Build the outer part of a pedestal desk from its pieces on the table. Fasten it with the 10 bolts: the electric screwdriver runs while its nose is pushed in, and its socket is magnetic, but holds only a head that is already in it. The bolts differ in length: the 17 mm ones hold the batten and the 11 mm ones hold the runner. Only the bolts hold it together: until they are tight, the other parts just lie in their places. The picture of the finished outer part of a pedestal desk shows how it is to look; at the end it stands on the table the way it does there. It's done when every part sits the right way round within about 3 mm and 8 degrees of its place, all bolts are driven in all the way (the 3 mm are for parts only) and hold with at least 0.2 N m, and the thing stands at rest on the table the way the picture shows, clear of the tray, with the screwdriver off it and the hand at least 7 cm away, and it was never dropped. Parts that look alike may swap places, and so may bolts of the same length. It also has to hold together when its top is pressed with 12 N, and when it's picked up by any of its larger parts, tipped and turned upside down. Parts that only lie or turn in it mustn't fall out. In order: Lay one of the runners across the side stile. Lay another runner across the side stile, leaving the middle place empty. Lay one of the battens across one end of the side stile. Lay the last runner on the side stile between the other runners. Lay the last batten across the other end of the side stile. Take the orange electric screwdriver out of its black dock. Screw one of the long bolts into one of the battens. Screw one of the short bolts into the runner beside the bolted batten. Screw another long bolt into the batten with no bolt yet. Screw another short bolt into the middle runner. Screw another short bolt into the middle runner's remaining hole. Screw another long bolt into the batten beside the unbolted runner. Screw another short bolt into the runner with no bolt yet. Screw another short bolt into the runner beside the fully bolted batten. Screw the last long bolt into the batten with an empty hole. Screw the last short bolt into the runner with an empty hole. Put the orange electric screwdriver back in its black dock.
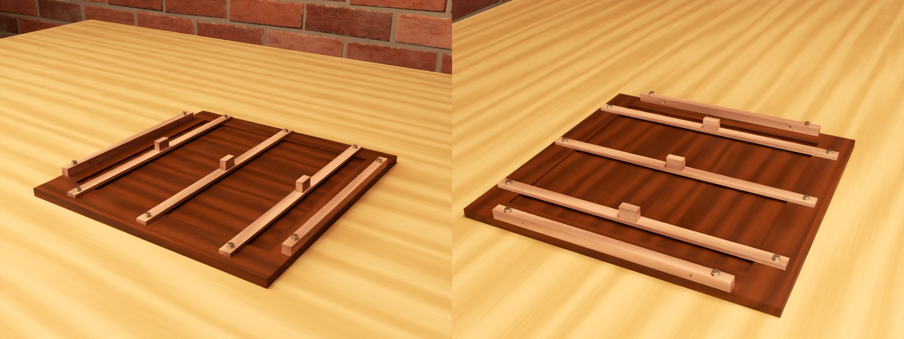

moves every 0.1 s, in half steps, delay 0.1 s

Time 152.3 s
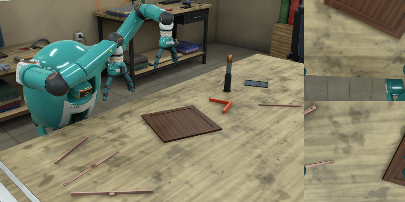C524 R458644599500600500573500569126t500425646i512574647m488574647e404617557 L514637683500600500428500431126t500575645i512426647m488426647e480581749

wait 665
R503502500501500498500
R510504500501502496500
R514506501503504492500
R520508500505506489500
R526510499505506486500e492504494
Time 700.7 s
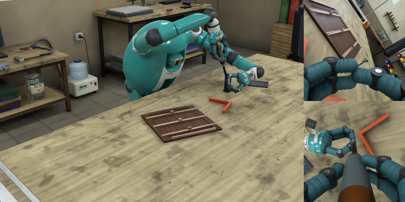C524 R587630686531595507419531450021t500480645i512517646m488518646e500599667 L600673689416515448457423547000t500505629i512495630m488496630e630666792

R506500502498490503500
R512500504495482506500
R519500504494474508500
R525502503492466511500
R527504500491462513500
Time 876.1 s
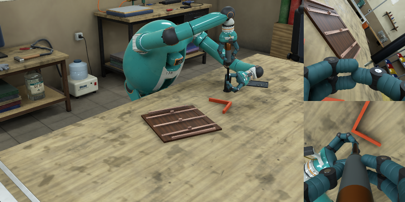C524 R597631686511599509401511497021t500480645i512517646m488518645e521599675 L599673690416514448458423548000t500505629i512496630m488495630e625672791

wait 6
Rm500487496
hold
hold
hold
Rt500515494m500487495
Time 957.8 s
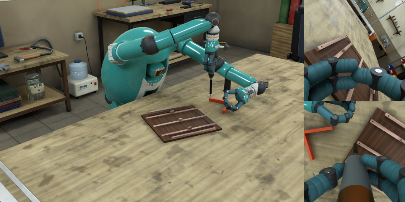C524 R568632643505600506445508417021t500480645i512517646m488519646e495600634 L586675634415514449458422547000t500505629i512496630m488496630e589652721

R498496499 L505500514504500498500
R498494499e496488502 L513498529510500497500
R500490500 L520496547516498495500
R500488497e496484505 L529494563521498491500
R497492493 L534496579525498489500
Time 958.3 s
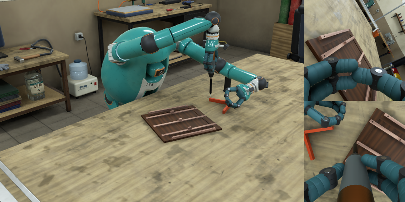C524 R568631642505600506445508417021t500480645i512517646m488519646e495598635 L588675640416521449455421541000t500505629i512496630m488496630e595658731

R498496486 L538494587528498488500
R499502482499500502500 L540494588530498490500
R499506477 L543492583530500490500
R500510476497500500500 L546496583529500487500
R501514471 L546496583529498487500
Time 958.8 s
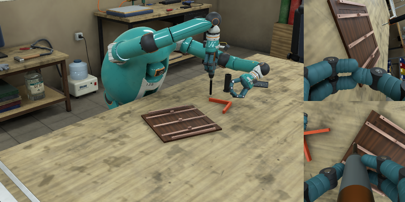C524 R567631638505600505444507417021t500480645i512517646m488519646e494597635 L601674665421545457445418516000t500505629i512496630m488496630e606656752

R501516468499500502500 L547496586529496487500
R499518467499500502500 L545496587529496487500
R501518468497500500500 L544496586529496487500
R502516467497500500500 L539498585529496487500
R500518466 L538498584529494484500
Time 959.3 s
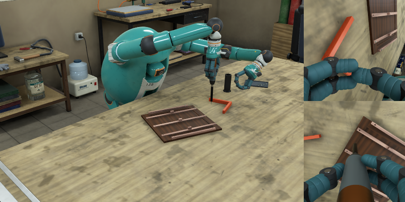C524 R568636629504600504444505417021t500480645i512517646m488519646e494600634 L614674689430565469434425492000t500505629i512496630m488496630e612648767

R500520466497500500500 L541500584527492483500
R499520467496500502500 L545506584527492483500t500502500i500498500m500498500
R500518470 L547510586526492484500t500504500i500495500m500496500
R501518468 L544514589526490482500t500505500m500495500
R502518467497500500500 L543516591524490480500
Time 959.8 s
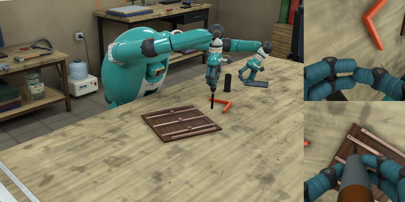C524 R567642620502600502444503417021t500480645i512517646m488519646e495603633 L626675713444581483425442469000t500508629i512493630m488494630e614640781

R500518470 L544516589524490480500
R497518473 L544518586524488480500i500499500
R499522474499500502500 L545520584522488479500m500499500
R500522480 L543518583521488478500
R500522490 L542514585521486478500
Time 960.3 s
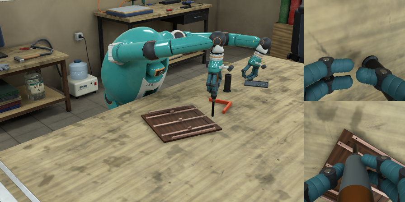C524 R567648612501600501444501417021t500480645i512517646m488519646e497606633 L639681737462593497420466450003t500511629i512491630m488491630e613634795

R501520496 L538512587519486477500
R501520498 L537514589519488477500
R503516500 L539514590519488477500
R501512498 L543514591519486477500
R500510500 L540514581518488479500
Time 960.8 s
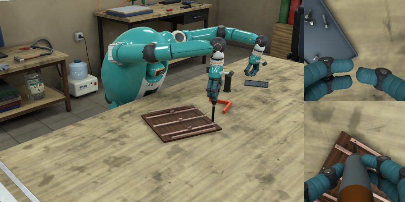C524 R568653611501600501445501417021t500480645i512517646m488519646e497609632 L650685762483598511424494436003t500511629i512491630m488490630e609626808

R500508500 L535516565516490482500
R502504501 L525514548512492487500
R500502503 L515510531509494491500
R499502502 L507504517
R500500500 L503502507
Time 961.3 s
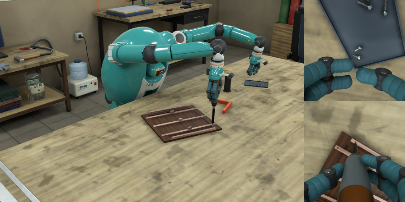C524 R568656611501600500445501417021t500480645i512517646m488519646e497610632 L658688776494598521429511430003t500511629i512491630m488490630e606622813

L502500501
Ri500490496
hold
hold
hold
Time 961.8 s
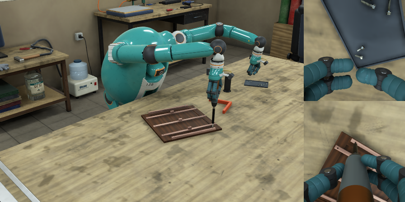C524 R568656611501600501444501417021t500480645i512517646m488519646e497610632 L658688776494598521429511430003t500511629i512491630m488490630e606622813

hold
hold
hold
hold
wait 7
L500504500
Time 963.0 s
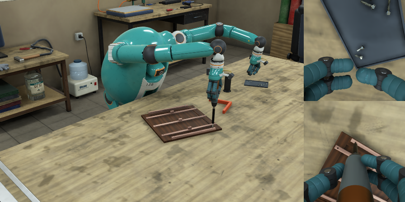C524 R568656611501600501444501417021t500480645i512517646m488519645e497610632 L658688776494598521429511430003t500511629i512491630m488490630e606622813

L500512500
L499524502
L500538500500500497500
L498544499
L498538499
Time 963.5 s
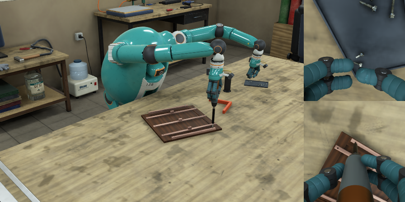C524 R568656611501600501444501417021t500480645i512517646m488519645e497610632 L658695776495598521429512430003t500511629i512491630m488490630e606624813

L498526499
L497516500
L497512500
L497510500
L499508502
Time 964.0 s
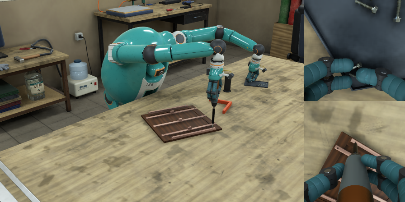C524 R568656611501600501444501417021t500480645i512517646m488519645e497610632 L658701776495598521429512430003t500511629i512491630m488490630e607626813

Ri500491497 Li500499501
Lt500501501
hold
hold
Li500499502
Lt500501502
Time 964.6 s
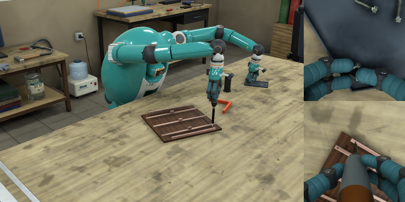C524 R568656611502600501444501417021t500480645i512517646m488519645e497610632 L658701776495598521429512430003t500511629i512491630m488490630e607626813

R500498500
Li500498502
Li500498502
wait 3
Li500497502
L502506504t500502501
L501506506
L501506506
Lt500496501i500504501m500505500
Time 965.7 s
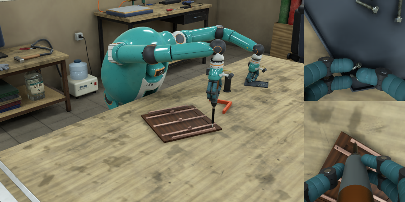C524 R568656611502600501444501417021t500480645i512517646m488519645e497610632 L658701776496598521429512430003t500511629i512491630m488490630e607626813

Lt500495500
Li500505500
Lt500500499i500501500m500501500
Lt500498499i500502500m500502499
Lt500496497i500503499m500503498
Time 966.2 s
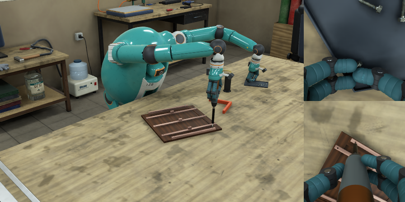C524 R568656611502600501444501417021t500480645i512517646m488519645e497610632 L658701777496598521429512430000t500507629i512495629m488495630e606626813

Lt500495497m500504498
Lt500497499i500502500m500502499
Lt500499500m500501500
hold
hold
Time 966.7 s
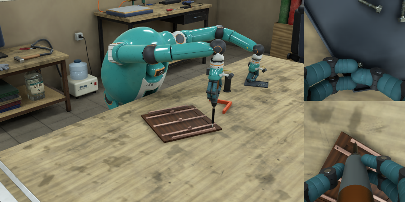C524 R568656611502600501444501417021t500480645i512517646m488519645e497610632 L658701777496598521429512430000t500505628i512495629m488496629e606626813

hold
hold
hold
hold
hold
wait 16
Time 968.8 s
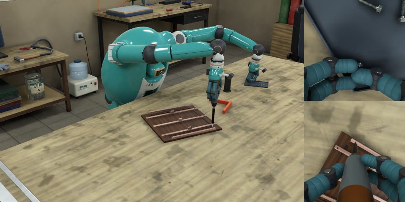C524 R568656611502600501444501417021t500480645i512517646m488519645e497610632 L658701777496598521429512430000t500505628i512496629m488496630e606626813

hold
hold
hold
hold
hold
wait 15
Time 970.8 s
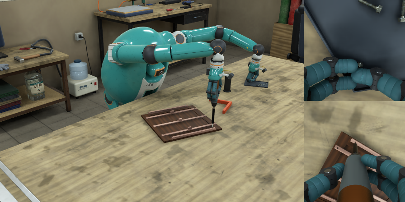C524 R568656611502600501444501417021t500480645i512517646m488519645e497610632 L658701777496598521429512430000t500505628i512496629m488496630e606626813

hold
hold
hold
hold
hold
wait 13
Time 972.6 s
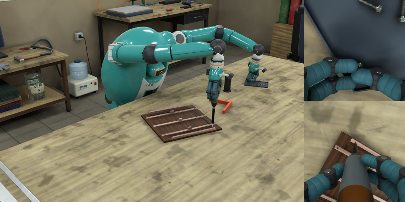C524 R568656611502600501444501417021t500480645i512517646m488519645e497610632 L658701777496598521429512430000t500505628i512496629m488496630e606626813

hold
hold
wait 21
R500500500
R500502500
R500506500497500500500
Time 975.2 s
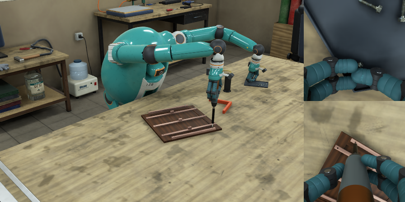C524 R568656611502600501445501417021t500480645i512517646m488519645e497610632 L658701777496598521429512430000t500505628i512496629m488496630e606626813

R501508498
R500510500500500500500
R500510503
R502506501t500515494
hold
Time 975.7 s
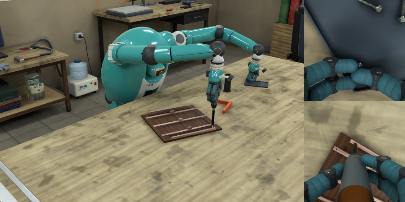C524 R568658611502600500444501417021t500480645i512517646m488519645e496611631 L658701777496598521429512430000t500505628i512496629m488496630e606626813

R500504500
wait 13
Rm500486495
R500502500
R500498500
R502494501
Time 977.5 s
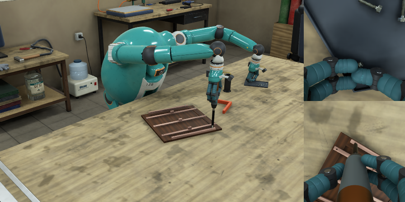C524 R568658611501600500444501417021t500480645i512517646m488519645e496611631 L658701777496598521429512430000t500505628i512496629m488496630e607626813

R502490501
R503490502
R503496500
R503502500
R500508500
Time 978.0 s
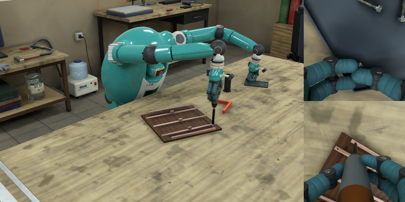C524 R568657611501600500445501417021t500480645i512517646m488519645e497611632 L658701777496598521429512430000t500505628i512496629m488496630e606626813

R500510500
hold
hold
hold
hold
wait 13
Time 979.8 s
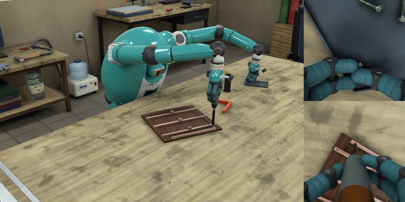C524 R568658611501600500445501417021t500480645i512517646m488519645e497611631 L658701777496598521429512430000t500505628i512496629m488496630e607626813

hold
R500498500
R500494500
R501492498
R501492498
hold
R502500501
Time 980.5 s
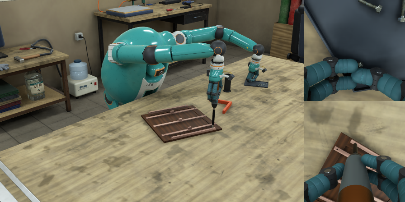C524 R568657611501600500445501417021t500480645i512517646m488519645e497611632 L658701777496598521429512430000t500505628i512496629m488496630e606626813

R500504500
R500508500
hold
hold
hold
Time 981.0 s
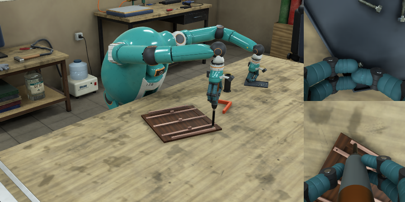C524 R568658611501600500445501417021t500480645i512517646m488519645e497611631 L658701777496598521429512430000t500505628i512496629m488496630e606626813

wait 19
R500502500
R499506502
R499508502
R502504501
R503502500i500490496
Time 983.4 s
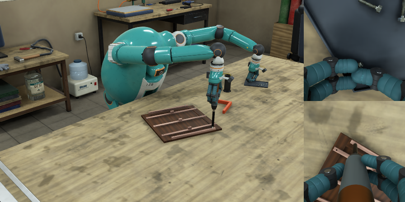C524 R568659611501600500444501417021t500480645i512517646m488519645e496612631 L658701777496598521429512430000t500505628i512496629m488496630e606626813

R500502500
R500504500
R500504500
R502504501
hold
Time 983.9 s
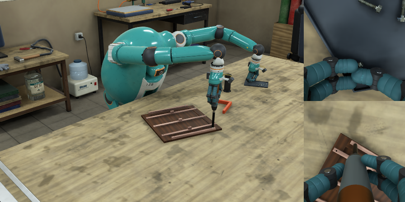C524 R568661611502600500445501417021t500480645i512517646m488519645e496613631 L658701777496598521429512430000t500505628i512496629m488496630e606626813

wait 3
R500504500
hold
Ri500491497
hold
hold
